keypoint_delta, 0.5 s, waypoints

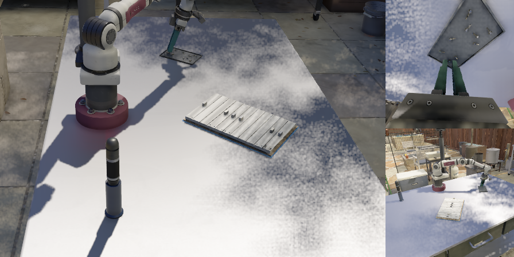R -32 897 1909, -29 96 -3, 12 0 -99, 11. Camera 925, 4 56 83, 100 -7 0

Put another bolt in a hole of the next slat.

R503513501496498501496498501
